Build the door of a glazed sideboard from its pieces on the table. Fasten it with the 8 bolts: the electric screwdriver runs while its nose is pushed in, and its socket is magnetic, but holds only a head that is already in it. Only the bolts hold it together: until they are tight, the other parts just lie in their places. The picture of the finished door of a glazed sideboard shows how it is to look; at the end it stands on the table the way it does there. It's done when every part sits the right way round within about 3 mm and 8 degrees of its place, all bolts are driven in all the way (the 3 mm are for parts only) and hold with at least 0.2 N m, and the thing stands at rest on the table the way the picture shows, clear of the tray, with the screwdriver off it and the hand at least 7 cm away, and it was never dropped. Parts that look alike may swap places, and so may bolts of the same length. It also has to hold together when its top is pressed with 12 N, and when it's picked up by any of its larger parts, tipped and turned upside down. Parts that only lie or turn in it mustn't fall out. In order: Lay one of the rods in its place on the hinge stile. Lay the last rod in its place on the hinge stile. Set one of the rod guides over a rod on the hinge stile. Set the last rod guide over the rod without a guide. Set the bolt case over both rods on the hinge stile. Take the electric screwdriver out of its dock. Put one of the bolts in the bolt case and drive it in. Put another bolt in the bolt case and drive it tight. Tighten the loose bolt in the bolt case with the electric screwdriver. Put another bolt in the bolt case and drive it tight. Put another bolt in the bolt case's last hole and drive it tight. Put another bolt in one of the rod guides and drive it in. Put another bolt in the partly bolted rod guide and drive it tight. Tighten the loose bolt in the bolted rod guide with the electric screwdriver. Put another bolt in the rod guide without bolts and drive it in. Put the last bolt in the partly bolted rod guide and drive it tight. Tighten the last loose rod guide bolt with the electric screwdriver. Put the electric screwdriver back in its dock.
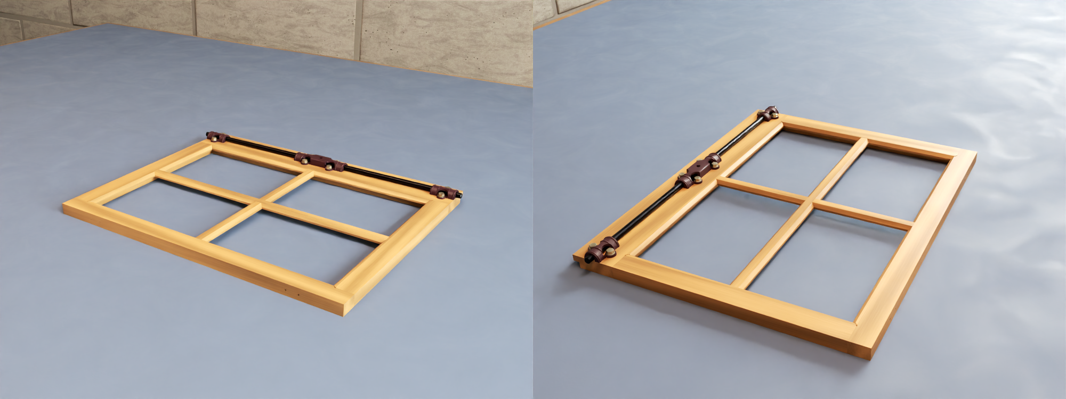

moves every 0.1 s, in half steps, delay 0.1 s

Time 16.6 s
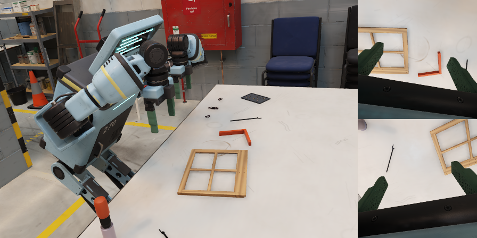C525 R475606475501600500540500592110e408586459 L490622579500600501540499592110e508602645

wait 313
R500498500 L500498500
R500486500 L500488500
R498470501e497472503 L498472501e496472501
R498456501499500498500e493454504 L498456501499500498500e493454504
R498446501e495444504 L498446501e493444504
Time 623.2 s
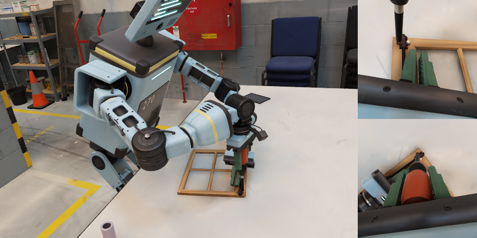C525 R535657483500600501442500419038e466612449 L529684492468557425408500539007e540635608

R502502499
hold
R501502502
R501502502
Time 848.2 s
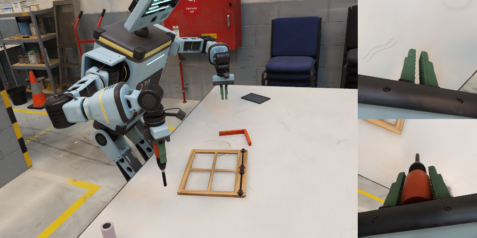C525 R465638473500600500544500410038e390592493 L542665663499600492401500514008e525606743

R421488424500472500500 L505490557515500500500
R422488426500472500500 L504492538510500499500
R425488429498472501500 L504496522506500498500
R428488433498472501500
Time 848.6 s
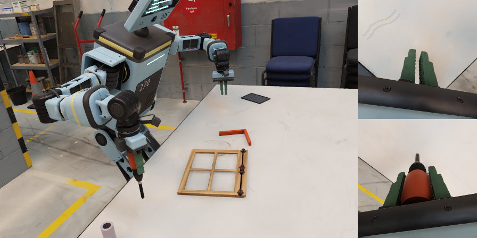C525 R447636456501600500562499422038e381588496 L542663672500600500401500514008e522603746

R430488434500472500500 L501500502
R434490435500474500500
R442492441498476501500
R452494453498480501500
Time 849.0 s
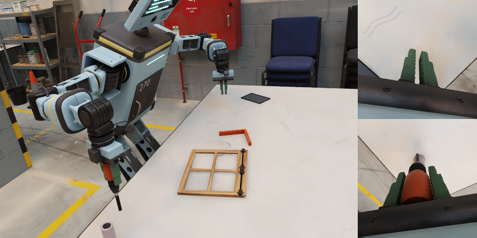C525 R433634442501600500576499436038e378587497 L542663672500600500401500514008e522603747

R463496464501486502500
R477498477501492502500
R489498489498496501500
R495498495498498501500
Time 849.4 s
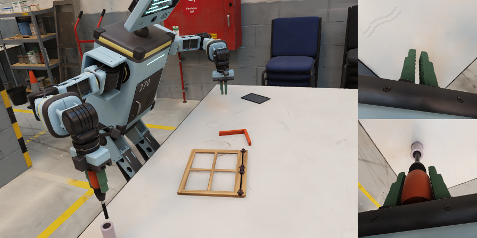C525 R427634436500600500581499441038e379587497 L543663672500600500401500514008e522603746

L501500502
R502498501
hold
hold
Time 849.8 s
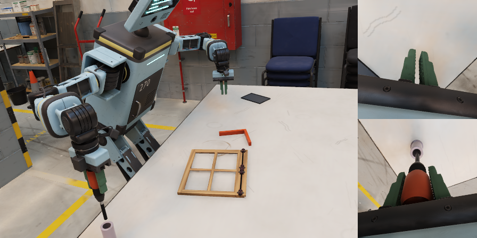C525 R427634436500600499581500442038e379587497 L543663672500600500401500514008e522603747

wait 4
R498500501
R496510499
R494526500
R494552502
R495568504
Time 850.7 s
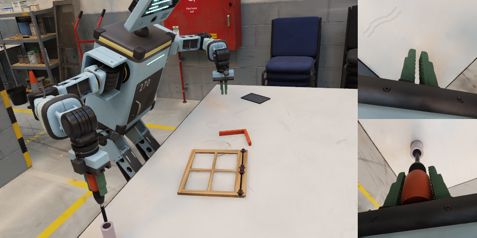C525 R426638436500600499581499442038e378587497 L543663672500600500401500514008e522603747

R496570501
R498560499
R499550496
R499542498
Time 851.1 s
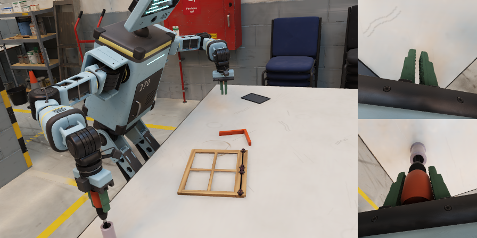C525 R425653436500600499581500442038e379588497 L543663672500600500401500514008e522603747

R500528500
R500516500
hold
R498500501500500500500
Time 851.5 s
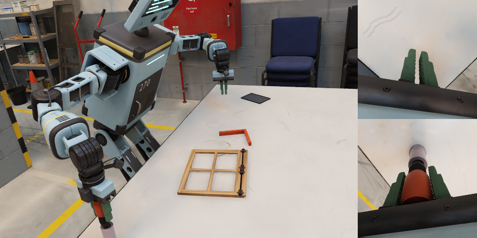C525 R426659436500600500581499442038e380589497 L543663672500600500401500514008e522603747

hold
hold
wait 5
R499498498
R500500500
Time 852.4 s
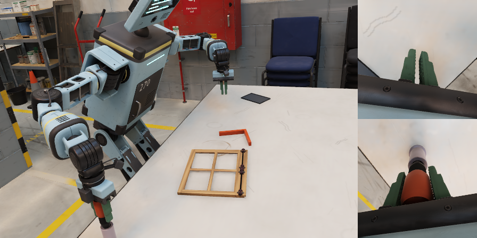C525 R425659436501600500581499442038e380589497 L543663672500600500401500514008e522603747

R500502500
R502504499
R500498500
R500496500
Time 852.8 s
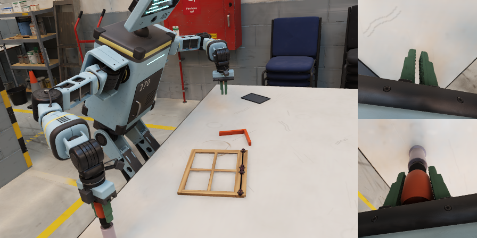C525 R426660436500600500581500442038e380589496 L543663672500600500401500514008e522603747

hold
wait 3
R502500499500500500520
hold
hold
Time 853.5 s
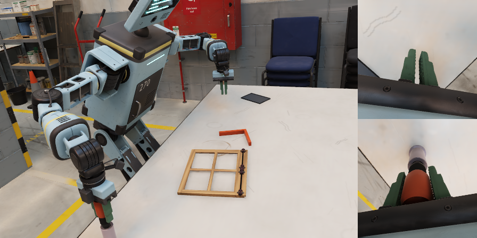C525 R426659436500600500581499442050e380589496 L543663672500600500401500514008e522603747

hold
R500500500
R500492500
R498484501
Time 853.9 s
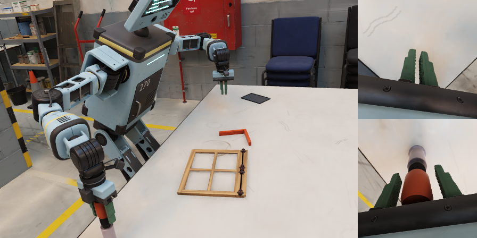C525 R426659436500600500581500442058e380589496 L543663672500600500401500514008e522603747

R498470501
R500456500
R500440500
R501428502
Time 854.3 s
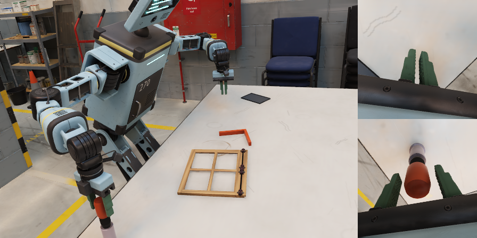C525 R426649436500600499581499442058e378587497 L543663672500600500401500514008e522603747

R501430502
R500440500
R500454500
R498468501
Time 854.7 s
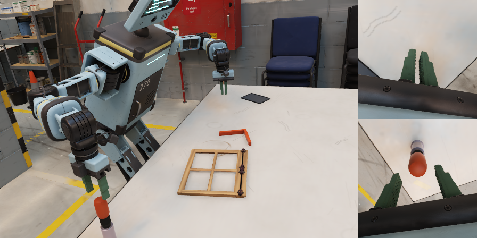C525 R426636436500600499581499442058e378586497 L543663672500600500401500514008e522603747

R498482501
hold
hold
hold
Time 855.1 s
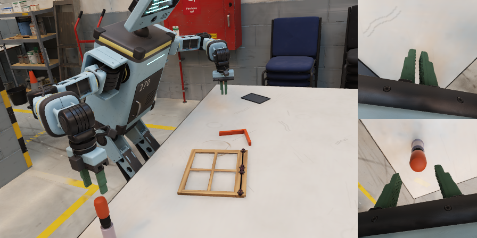C525 R425633436500600500581499442058e378586497 L543663672500600500401500514008e522603747

hold
hold
hold
hold
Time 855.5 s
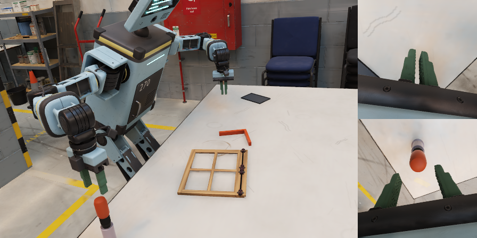C525 R425633436500600500581499442058e378586497 L543663672500600500401500514008e522603747

hold
hold
hold
hold
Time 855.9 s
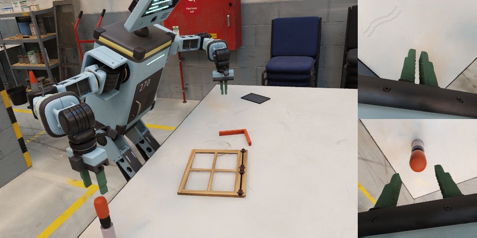C525 R425633436500600500581500442058e378586497 L543663672500600500401500514008e522603747

done
